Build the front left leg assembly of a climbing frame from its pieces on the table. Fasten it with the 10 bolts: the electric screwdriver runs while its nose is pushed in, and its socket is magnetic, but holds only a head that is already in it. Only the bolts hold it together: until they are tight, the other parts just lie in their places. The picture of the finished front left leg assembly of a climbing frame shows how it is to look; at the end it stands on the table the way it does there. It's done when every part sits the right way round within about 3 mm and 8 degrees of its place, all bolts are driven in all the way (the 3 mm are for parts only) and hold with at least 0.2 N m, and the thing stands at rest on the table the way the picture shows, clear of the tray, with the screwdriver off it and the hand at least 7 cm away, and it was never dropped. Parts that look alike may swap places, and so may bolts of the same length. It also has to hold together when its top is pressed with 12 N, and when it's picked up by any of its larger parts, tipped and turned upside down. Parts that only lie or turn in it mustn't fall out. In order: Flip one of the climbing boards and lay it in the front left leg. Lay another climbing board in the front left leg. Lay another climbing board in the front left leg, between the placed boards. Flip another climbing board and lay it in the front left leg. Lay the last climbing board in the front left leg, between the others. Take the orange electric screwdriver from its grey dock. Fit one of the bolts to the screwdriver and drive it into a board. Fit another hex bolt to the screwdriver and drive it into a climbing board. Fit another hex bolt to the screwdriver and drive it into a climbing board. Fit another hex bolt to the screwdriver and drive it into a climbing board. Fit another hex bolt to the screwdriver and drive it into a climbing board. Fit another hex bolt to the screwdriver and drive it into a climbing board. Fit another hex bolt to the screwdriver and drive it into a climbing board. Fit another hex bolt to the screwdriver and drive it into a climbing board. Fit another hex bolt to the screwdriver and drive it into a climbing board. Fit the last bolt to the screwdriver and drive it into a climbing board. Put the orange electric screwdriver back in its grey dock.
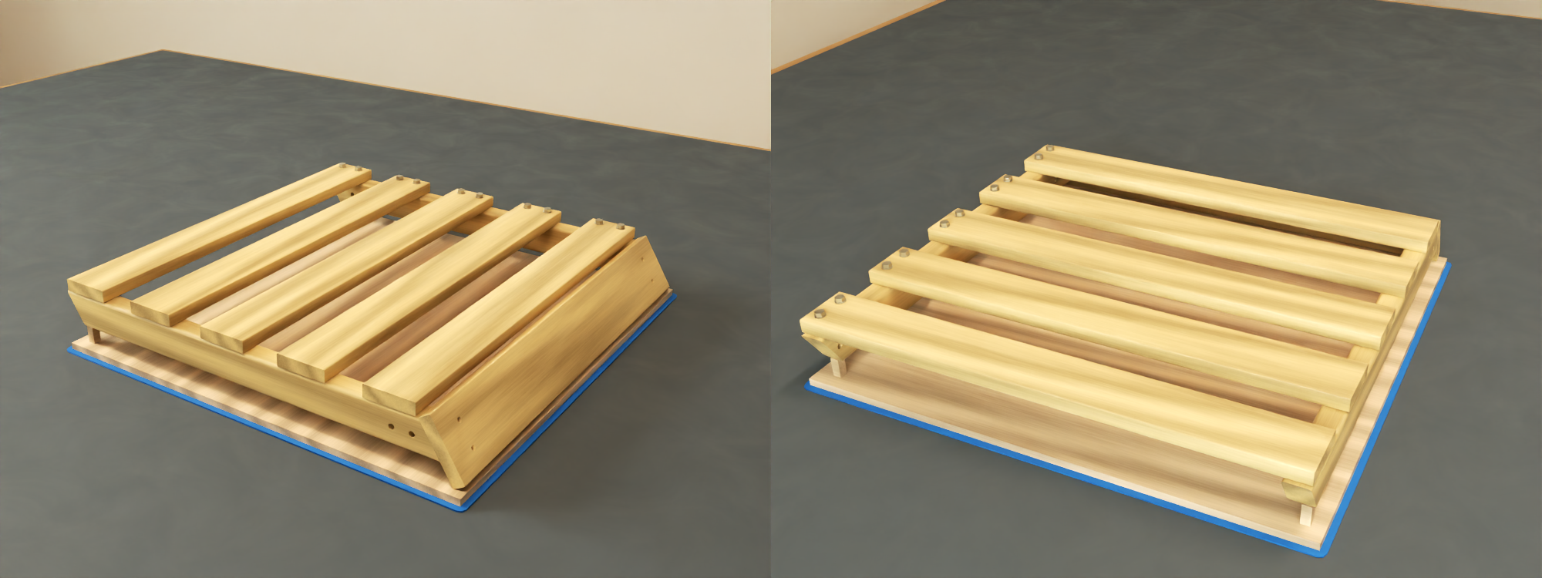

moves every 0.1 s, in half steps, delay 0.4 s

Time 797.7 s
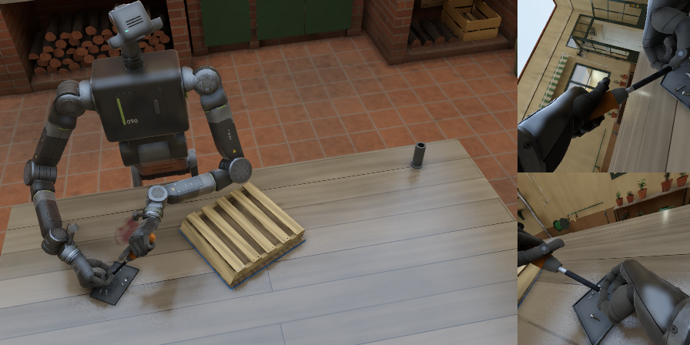C543 R367847499582557511515498401000t517541606i519553608m507545563r490543556l478542551e294811589 L403822495529558424558552562000t565404578i521469575m506472563r489473558l472459571e468815591

L496490495476524496500
L495490497476524496500
L496492498479522496500
hold
L500498500496504501500
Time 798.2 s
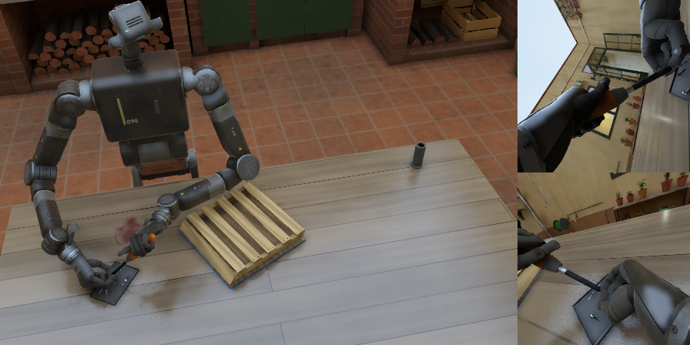C543 R366847499581557511515498401000t517541606i519553608m507545563r490543556l478542551e294811589 L401820493513539409570561537000t565404578i521469575m506472563r489473558l472459571e475814593

hold
hold
hold
hold
hold
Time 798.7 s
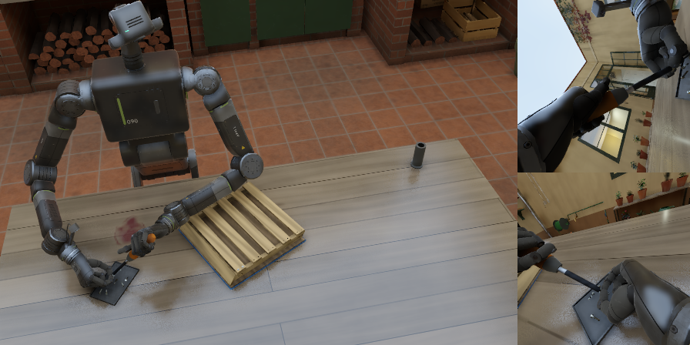C543 R367847499581557511515498401000t517541606i519553608m507545563r490543556l478542551e294811589 L399818492502528404575563520000t565404578i521469575m506472563r489473558l472459571e478812592

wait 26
L503496500
L504494502
hold
R501500502 L503494500
hold
L500496500
L501498502
L501500502
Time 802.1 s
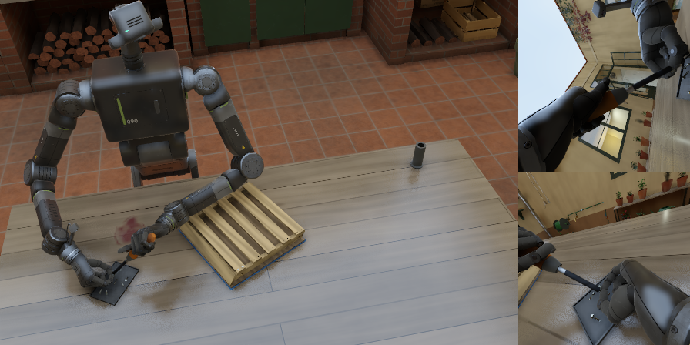C543 R367847499582557511515498401000t518541606i519553608m507545563r490543556l478542551e294811589 L399818492502528404575563520000t565404578i521469575m506472563r489473558l472459571e479812592

L504502502
L503502500
L502500499
L500496497
L499494498
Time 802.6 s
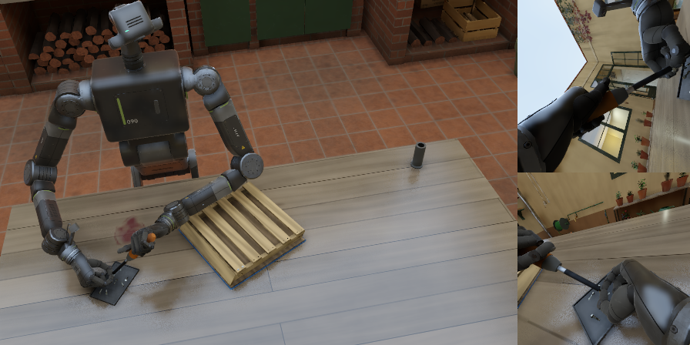C543 R367847499581557511515498401000t518541606i519553608m507545563r490543556l478542551e294811589 L399818492502528404575563520000t565404578i521469575m506472563r489473558l472459571e479812592

L498496501
L499498506
hold
L505500503
L506500501
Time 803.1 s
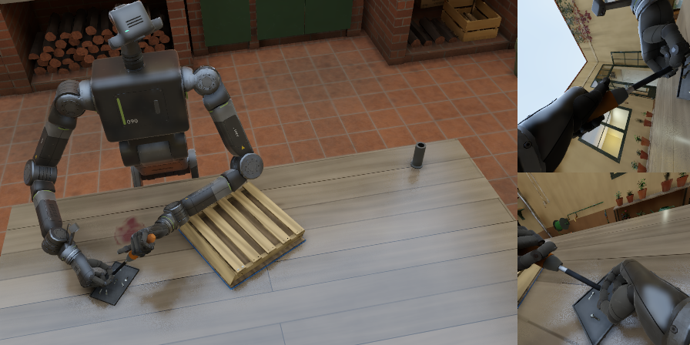C543 R367848499581557511515498401000t518541606i519553608m507545563r490543556l478542551e294811589 L399818492502528404575563520000t565404578i521469575m506472563r489473558l472459571e478812591

L504500499
L500498497
hold
L500496500
hold
